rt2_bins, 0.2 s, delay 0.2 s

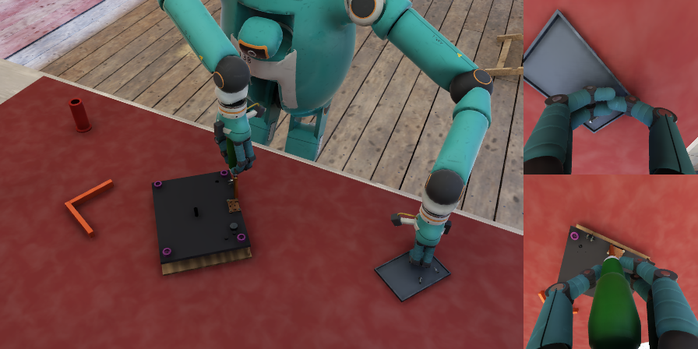R 474 94 181, 3 -1 -100, 38 93 0, 19, tips 0 -18 145, 12 19 146, -12 16 146. L 407 543 13, 0 0 -100, -98 -22 0, 0, tips 0 4 128, 12 -3 129, -12 -4 129. Base. Camera 1147 494 918, -64 -31 -70, -44 90 1

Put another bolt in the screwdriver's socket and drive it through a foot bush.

0 128 128 131 128 128 128 248 128 128 128 128 128 128 128 128 128 129 118 134 115 126 146 255 128 128 128 128 128 128 128 128 128 128 128 128
